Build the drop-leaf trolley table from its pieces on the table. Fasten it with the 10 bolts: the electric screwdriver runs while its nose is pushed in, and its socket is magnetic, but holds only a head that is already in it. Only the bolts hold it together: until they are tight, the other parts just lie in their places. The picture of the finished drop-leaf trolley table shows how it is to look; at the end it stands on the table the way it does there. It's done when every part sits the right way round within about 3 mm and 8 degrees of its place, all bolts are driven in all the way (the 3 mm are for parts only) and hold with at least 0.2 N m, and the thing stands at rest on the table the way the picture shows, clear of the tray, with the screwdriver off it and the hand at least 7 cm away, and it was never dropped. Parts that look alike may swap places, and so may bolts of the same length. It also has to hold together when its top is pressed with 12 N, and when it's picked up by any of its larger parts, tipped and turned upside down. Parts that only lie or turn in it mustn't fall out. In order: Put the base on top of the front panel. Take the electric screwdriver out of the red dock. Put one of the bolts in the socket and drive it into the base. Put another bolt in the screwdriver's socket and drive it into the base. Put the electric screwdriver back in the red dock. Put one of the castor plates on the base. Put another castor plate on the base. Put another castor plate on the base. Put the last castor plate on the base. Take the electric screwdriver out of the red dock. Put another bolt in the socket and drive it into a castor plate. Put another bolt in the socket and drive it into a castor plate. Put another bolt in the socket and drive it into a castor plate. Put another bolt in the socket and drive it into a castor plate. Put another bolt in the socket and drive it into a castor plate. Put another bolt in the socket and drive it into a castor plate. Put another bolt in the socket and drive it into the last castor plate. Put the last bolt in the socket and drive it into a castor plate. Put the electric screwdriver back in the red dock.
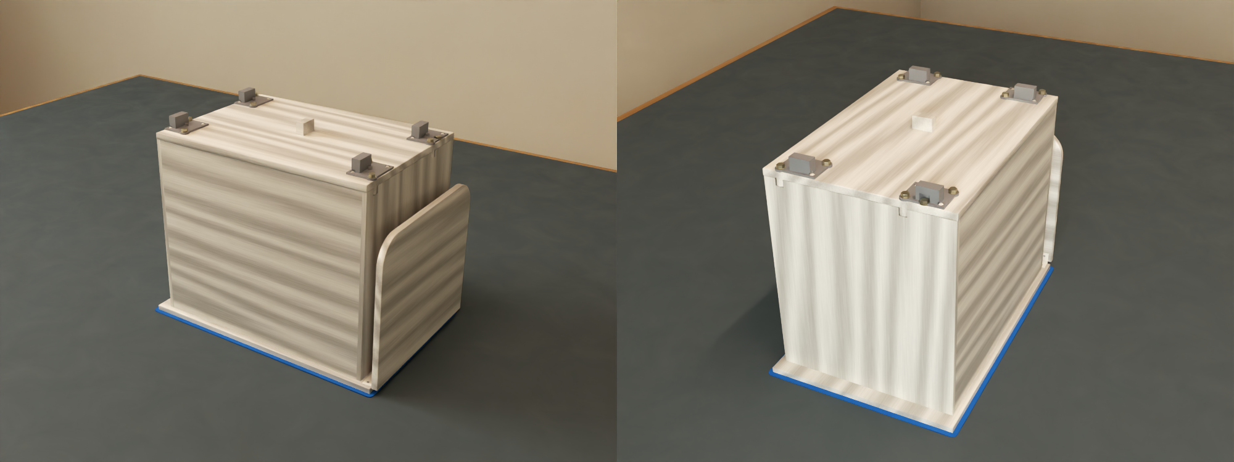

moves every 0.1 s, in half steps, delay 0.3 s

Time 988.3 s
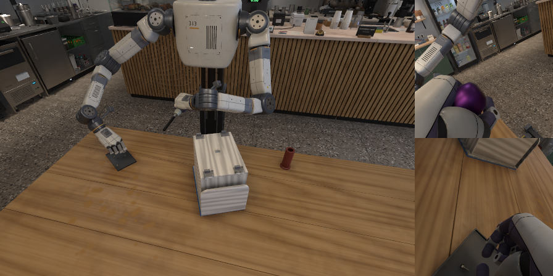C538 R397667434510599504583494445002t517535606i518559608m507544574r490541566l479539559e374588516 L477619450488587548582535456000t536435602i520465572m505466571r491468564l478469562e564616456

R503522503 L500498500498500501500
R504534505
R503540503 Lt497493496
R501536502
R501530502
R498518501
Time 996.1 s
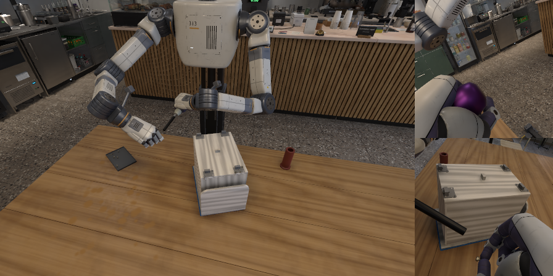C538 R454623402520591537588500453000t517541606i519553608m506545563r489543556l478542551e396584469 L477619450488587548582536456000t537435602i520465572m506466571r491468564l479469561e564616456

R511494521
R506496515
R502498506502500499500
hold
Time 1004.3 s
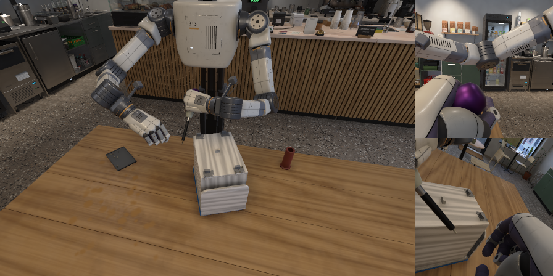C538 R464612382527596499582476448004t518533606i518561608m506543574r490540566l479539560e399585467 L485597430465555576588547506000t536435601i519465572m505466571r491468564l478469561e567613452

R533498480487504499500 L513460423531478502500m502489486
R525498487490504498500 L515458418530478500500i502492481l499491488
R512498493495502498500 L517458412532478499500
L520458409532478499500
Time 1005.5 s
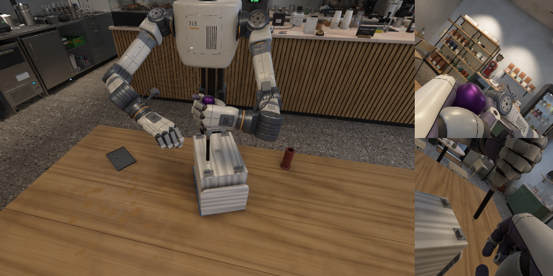C538 R475610374529594481579465449004t518533606i518561608m506543574r490540566l479539560e404588465 L492572380430500571569521569000t536435602i519465572m506466571r491468564l478469561e566601438

L501522497t498494496
L500540500
L499544503r499490492
L499538503l501491488
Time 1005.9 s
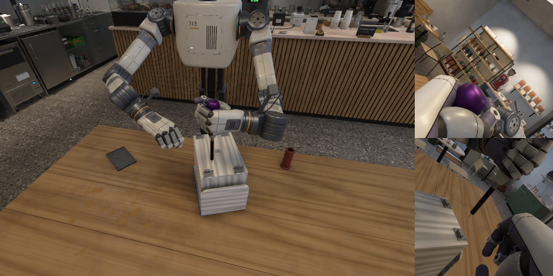C538 R475610374529594481579465449004t518533606i518561608m506543574r490540566l479539560e404588465 L494571376423490563562510578000t536435603i519465572m505466571r491468564l478469561e567603440

L499522503499498498500
hold
L500498500499500498500
Lt497494496
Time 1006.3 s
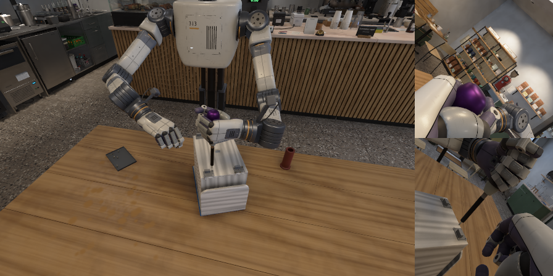C538 R474610374529594482579465449004t518533606i518561608m506543574r490540566l479539560e404588465 L493579376423489563562510578000t537435602i519465572m505466571r491468564l478469561e567605442

L500498500
Li503492481
hold
Ll500491489
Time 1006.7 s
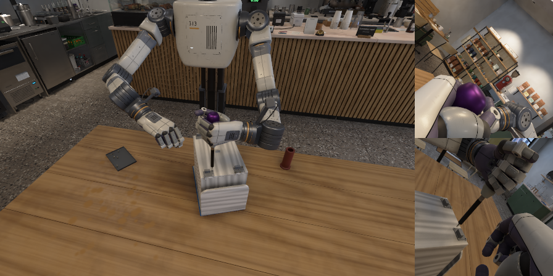C538 R474610374529594481579465449004t518533606i518561608m506543574r490540566l479539560e404588465 L493580376422490562562509578000t536435602i519465572m505466571r491468564l479469561e567605442

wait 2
L500502500
L500506500t498494497
L500510500i502492481l499489488
L501512502
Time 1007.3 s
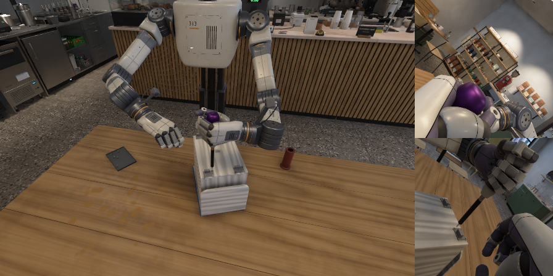C538 R474610374529594481579465449004t518533606i518561608m506543574r490540566l479539560e404588465 L493580376422490562562509578000t536435601i520465572m505466571r491468564l478469561e567605442

L502510499
L504506498
hold
L499500503
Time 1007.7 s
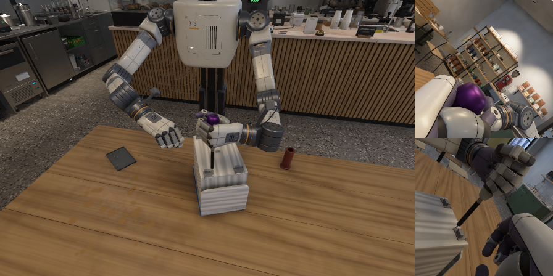C538 R474610374529594481579465449004t518533606i518561608m506543574r490540566l479539560e404588465 L494582376422490562562509578000t537435602i520465572m505466571r491468564l478469561e566606443

L497502503
L493502505
L495502504
L496502502
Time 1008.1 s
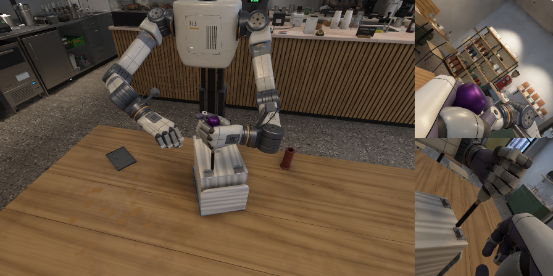C538 R474610374529594481579465449004t518533606i518561608m506543574r490540566l479539560e404588465 L494583376422489562561509578000t537435602i520465572m505466571r491468564l478469561e566606443

hold
L501500497
L503502497
L505502496
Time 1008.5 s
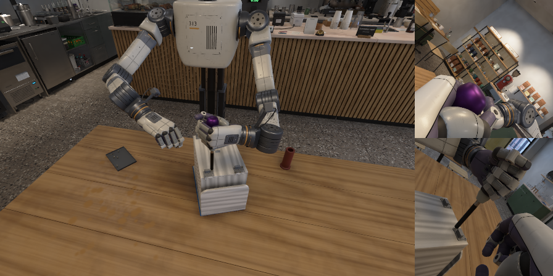C538 R475610374529594481579465449004t518533606i518561608m506543574r490540566l479539560e404588465 L493583376422490562561509578000t537435602i520465572m505466571r491468564l478469561e566606443

L506502498
L504502500
L503502503r499489493
L500502504
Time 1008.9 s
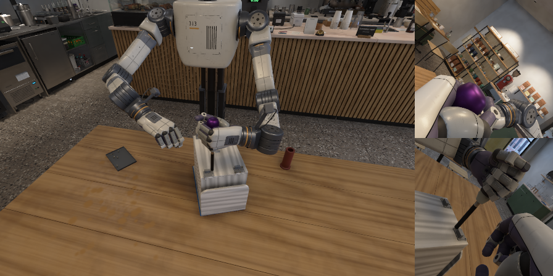C538 R474610374529594481579465449004t518533606i518561608m506543574r490540566l479539560e404588465 L493584376422489562562509578000t537435602i520465572m505466571r491468564l478469561e566606443

L497502503t497494496i501492482
L495500504r499490492
L496500502
L499500498t497494497
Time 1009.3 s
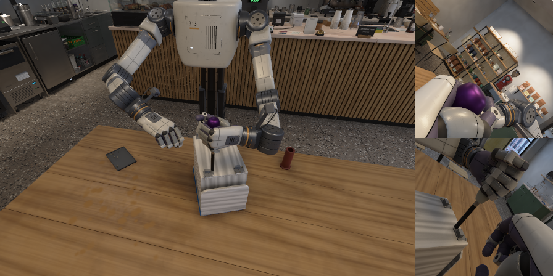C538 R474610374529594481579465449004t518533606i518561608m506543574r490540566l479539560e404588465 L494584376422490562562510578000t537435602i520465572m505466571r491468564l478469561e566606443

hold
L501500497
hold
hold
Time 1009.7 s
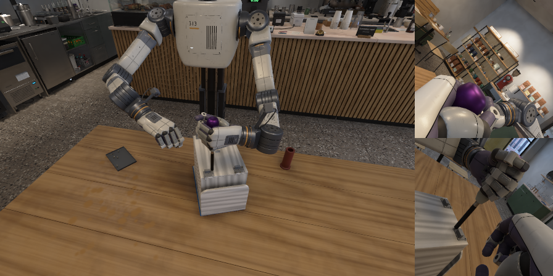C538 R474610374529594481579465449004t518533606i518561608m506543574r490540566l479539560e404588465 L493584376422490562562510578000t536435602i519465572m505466571r491468564l478469561e566606443

hold
hold
Li502492482
Lr498490492
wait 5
L500504500
L500508500
L500510500
Lr499490491
L499510498
hold
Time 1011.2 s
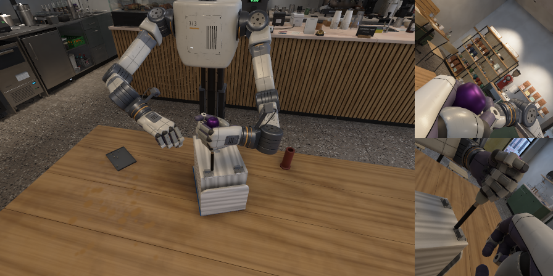C538 R474610374529594481579465449004t518533606i518561608m506543574r490540566l479539560e404588465 L493584376422490562561510578000t536435602i519465572m505466571r491468564l478469561e566606443

L500510500
L500510500l499490487
Lr499490492
L499510498
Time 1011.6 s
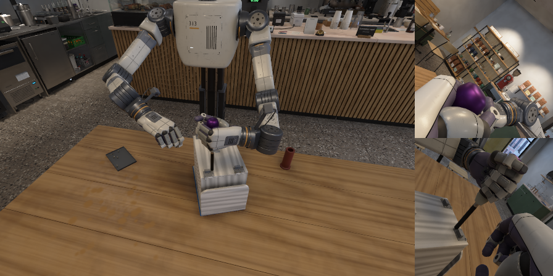C538 R474610374529594481579465449004t518533606i518561608m506543574r490540566l479539560e404588465 L493585376422491562561510578000t536435602i519465572m505466571r491468564l478469561e566606443

L499510498
L499512498
hold
hold
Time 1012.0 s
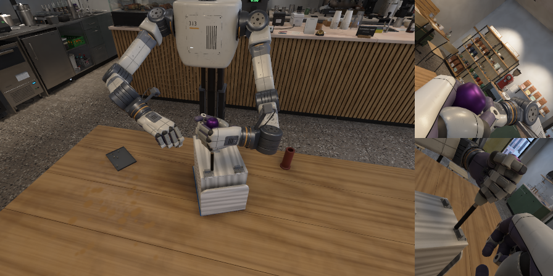C538 R474610374529594481579465449004t518533606i518561608m506543574r490540566l479539560e404588465 L493585377422491562562510578000t536435602i519465572m505466571r491468564l478469561e566606443

Li503493481l500489488
L499510498
L499512498
hold
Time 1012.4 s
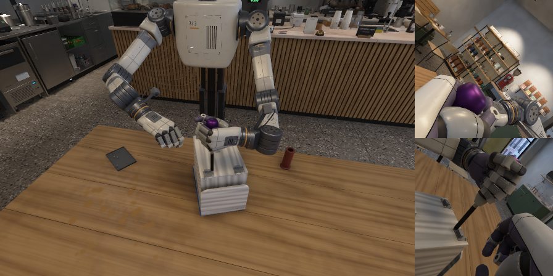C538 R474610374529594481579465449004t518533606i518561608m506543574r490540566l479539560e404588465 L493585377422491562562510578000t536435602i520465572m505466571r491468564l478469561e566606443

hold
Lt497495496
L501512497i502492481
hold
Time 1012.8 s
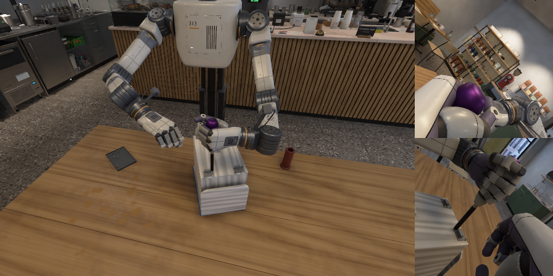C538 R474610374529594481579465449004t518533606i518561608m506543574r490540566l479539560e404588465 L493586377422491562561510578000t537435602i520465572m506466571r491468564l479469561e566606443

hold
Lt498495498
hold
L499512498l499490488
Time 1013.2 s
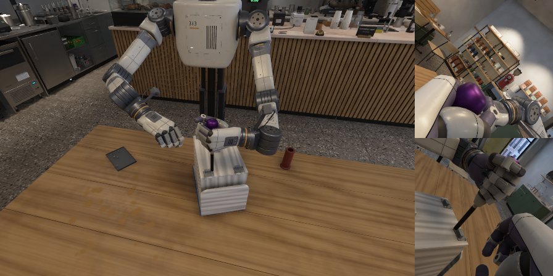C538 R474610374529594481579465449004t518533606i518561608m506543574r490540566l479539560e404588465 L493586377422491562562510578000t536434601i520465572m505466571r491468564l479469561e566606443

hold
hold
hold
L501512497
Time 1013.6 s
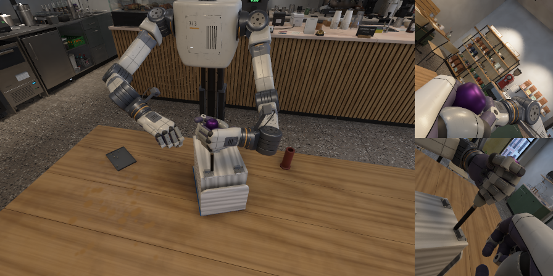C538 R475610374529594481579465449004t518533606i518561608m506543574r490540566l479539560e404588465 L493586377422491562561510578000t537435602i520465572m505466571r491468564l478469561e566606443

Li501492481
hold
hold
hold
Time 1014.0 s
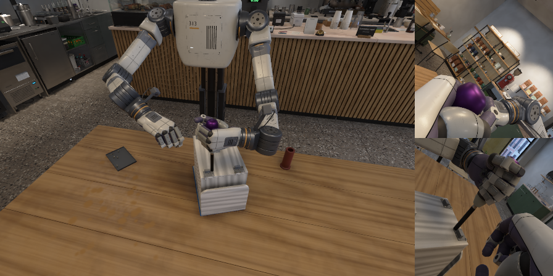C538 R474610374529594481579465449004t518533606i518561608m506543574r490540566l479539560e404588465 L493586377422492562562510578000t537435602i520465572m505466571r491468564l478469561e566606443

L501512497
hold
L499512498
hold
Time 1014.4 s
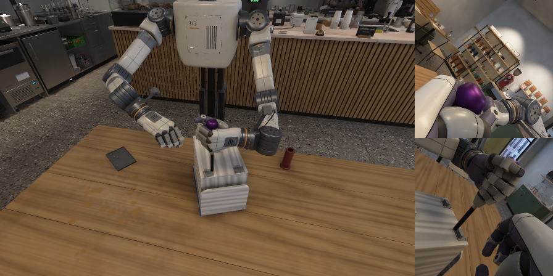C538 R474610374529594481579465449004t518533606i518561608m506543574r490540566l479539560e404588465 L493586377422491562562510578000t537435602i519465572m505466571r491468564l478469561e566606443

Lt497495497
Ll499489488
hold
L499512498
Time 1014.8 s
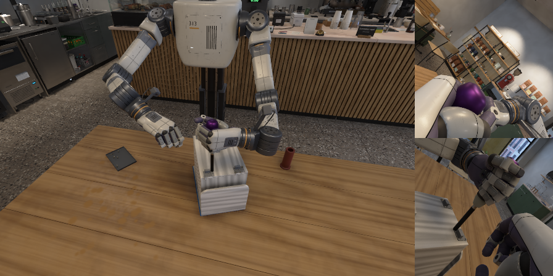C538 R475610374529594481579465449004t518533606i518561608m506543574r490540566l479539560e404588465 L493586376422492562561510579000t537435602i519465572m505466571r491468564l478469561e566606443

hold
hold
hold
hold
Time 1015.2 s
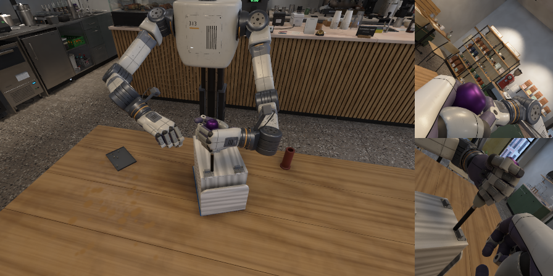C538 R475610374529594481579465449004t518533606i518561608m506543574r490540566l479539560e404588465 L493586377422492562561510578000t537435601i519465572m505466571r491468564l478469561e566606443

L501512497
Lr498490492
hold
Li502492482
Lt497494497
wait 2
Lr499490492
hold
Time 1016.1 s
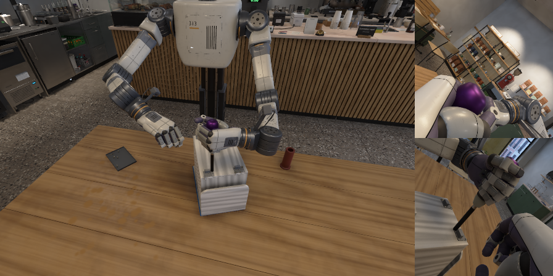C538 R474610374529594481579465449004t518533606i518561608m506543574r490540566l479539560e404588465 L493586377422492562561510578000t536435602i520465572m505466571r491468564l478469561e566606443

R497504499500502500500 L499510498
R487510505503506501500 L499500498
R474518515503514501500 L501486497
R461526525504522500500 L499470498
